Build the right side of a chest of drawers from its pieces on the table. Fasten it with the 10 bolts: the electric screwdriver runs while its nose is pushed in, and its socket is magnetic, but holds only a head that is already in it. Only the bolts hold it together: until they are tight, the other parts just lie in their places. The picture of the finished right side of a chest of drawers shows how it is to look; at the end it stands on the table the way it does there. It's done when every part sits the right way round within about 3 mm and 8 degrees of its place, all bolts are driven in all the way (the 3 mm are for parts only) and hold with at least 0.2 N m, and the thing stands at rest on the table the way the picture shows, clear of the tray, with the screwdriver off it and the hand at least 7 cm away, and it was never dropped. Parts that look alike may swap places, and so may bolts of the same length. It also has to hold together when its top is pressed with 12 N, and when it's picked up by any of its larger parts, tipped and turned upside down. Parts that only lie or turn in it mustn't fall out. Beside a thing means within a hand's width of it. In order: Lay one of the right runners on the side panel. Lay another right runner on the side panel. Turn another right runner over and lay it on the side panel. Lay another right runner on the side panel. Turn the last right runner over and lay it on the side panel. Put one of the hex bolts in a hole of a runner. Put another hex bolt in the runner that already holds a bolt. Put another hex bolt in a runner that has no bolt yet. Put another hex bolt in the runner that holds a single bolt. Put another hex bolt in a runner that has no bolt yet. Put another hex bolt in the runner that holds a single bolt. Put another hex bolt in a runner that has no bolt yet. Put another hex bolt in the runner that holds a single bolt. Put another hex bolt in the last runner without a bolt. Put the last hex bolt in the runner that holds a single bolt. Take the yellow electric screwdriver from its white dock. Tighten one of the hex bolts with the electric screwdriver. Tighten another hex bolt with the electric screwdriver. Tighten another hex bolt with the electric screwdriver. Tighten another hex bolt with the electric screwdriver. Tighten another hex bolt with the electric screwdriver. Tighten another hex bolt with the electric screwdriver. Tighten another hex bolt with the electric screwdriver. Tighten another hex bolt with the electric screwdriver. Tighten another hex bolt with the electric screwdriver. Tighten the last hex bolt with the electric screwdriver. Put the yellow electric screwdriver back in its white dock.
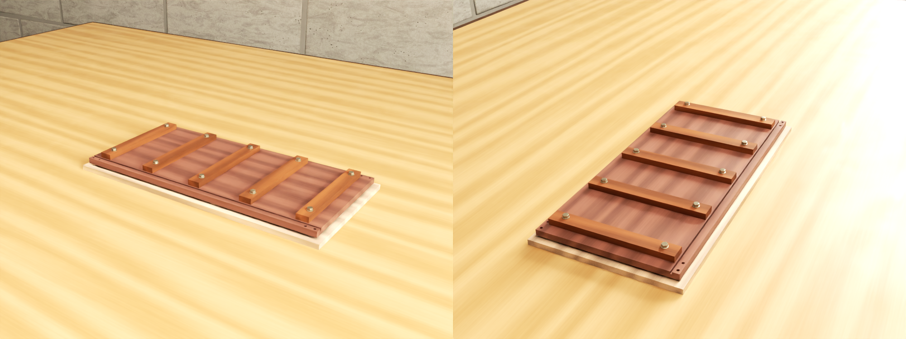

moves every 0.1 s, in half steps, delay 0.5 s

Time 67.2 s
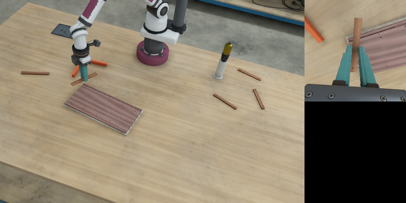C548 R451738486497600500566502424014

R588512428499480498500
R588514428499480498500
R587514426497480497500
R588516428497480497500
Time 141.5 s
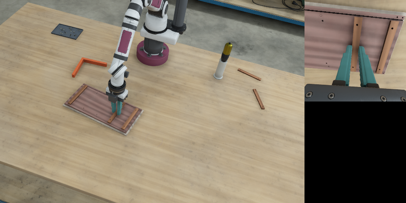C548 R484750454496600499588503453028

R528460514502486499500
R560462530505480498500
R584468541509476496500
R595476545509474496500
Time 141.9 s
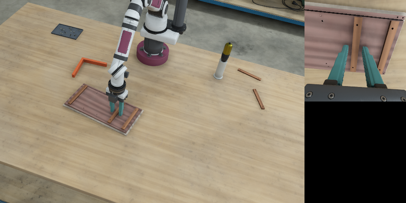C548 R484749454496600499589503454030

R599482545509474496500
R602482546511476495500
R604482546512478497500
R606484545512478497500
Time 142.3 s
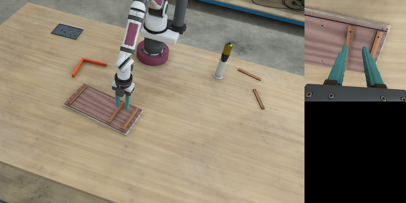C548 R495741459497600501594503466030

R606486545512478497500
R606488547512480497500
R606490545512480497500
R605490543510482498500
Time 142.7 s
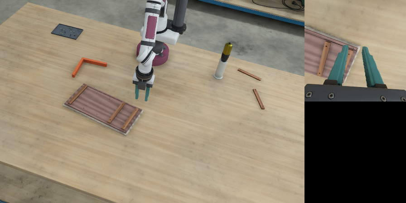C548 R516737468498600507599504483030

R605490543510482498500
R606490545512482497500
R606494545512484497500
R604496546510484498500
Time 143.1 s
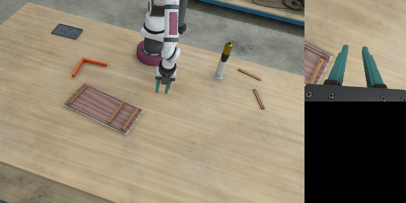C548 R537735477496599513600504499030

R604498546510486498500
R608498546510486498500
R612500544511486500500
R613500542511486500500
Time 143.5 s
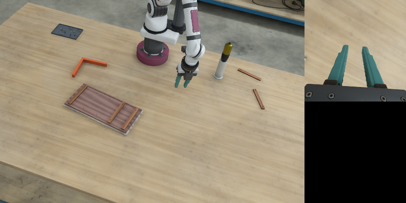C548 R562733487493598520599504513030

R612502540508486499500
R608504540505484498500
R604506541504482498500
R603506544503482497500
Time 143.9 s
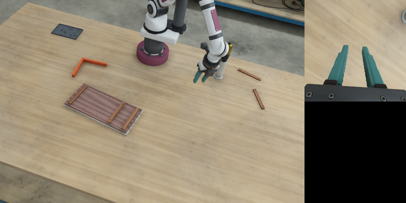C548 R584732496489596525597505524030

R602508546500480496500
R601512549498476495500
R598516553492474493500
R593522557489472490500
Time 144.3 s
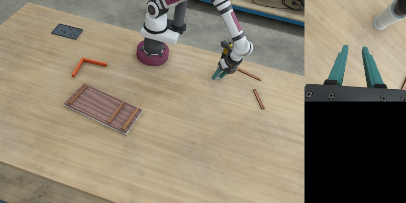C548 R606733504485595527593505536030

R591528562487466486500
R590534565483460481500
R589536566479458477500
R585536567480458474500
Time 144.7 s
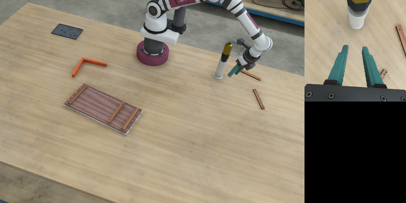C548 R624735512483596522587504550030

R567536557485466476500
R542538534491478484500
R520532515496490491500
R509518505
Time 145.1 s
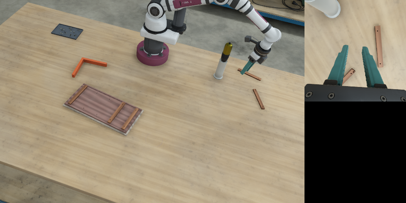C548 R642741525489599506570503571030

hold
hold
hold
hold
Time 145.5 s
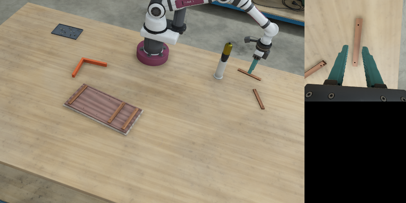C548 R652748533500600497557502582030

hold
hold
hold
hold
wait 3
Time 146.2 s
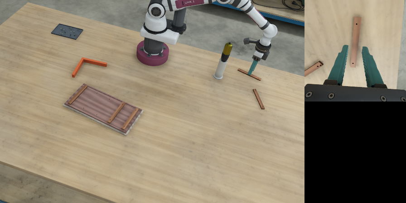C548 R653749533501600497557502582030

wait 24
R498506501
R498516501
R498522501
R500520500
R500514500
hold
hold
R500500500500500500479
hold
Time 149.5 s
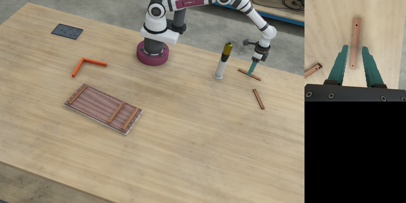C548 R652752533501600497557502582030

hold
hold
hold
hold
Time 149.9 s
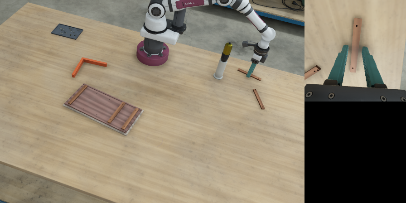C548 R652753533501600497557502582028

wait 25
R500498500
R497482497500504500500
R493462490503510501500
R475458463507522510500
R454462437512530517500
R442470423515534519500
